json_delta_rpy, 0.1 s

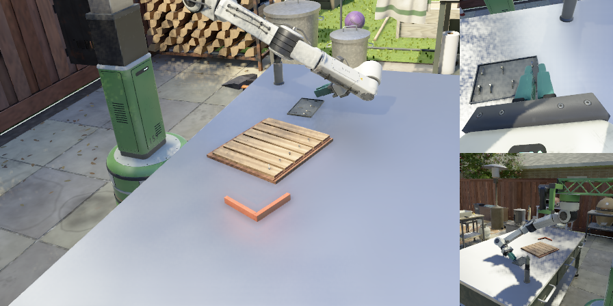R 717 141 805, -88 15 -45, 11 99 11, 11. Base. Camera 1254 -1514 1559, -44 75 -50, 89 45 -10

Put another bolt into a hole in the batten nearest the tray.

{"arm": {"position": {"x": -0.1, "y": 0.2, "z": -0.5}}}
